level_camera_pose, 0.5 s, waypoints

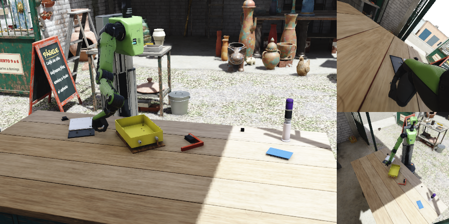R -397 786 1726, -3 100 0, -92 -3 40, 0, tips 18 41 105, 19 54 107, 6 44 66, -10 42 58. Base. Camera 1590, -1 37 93, 100 3 0
R401697682497600500408497540000t500500500i500500500m500500500r500500500 B500500500

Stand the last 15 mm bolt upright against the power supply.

R401699682t500502499i500498499m500500499
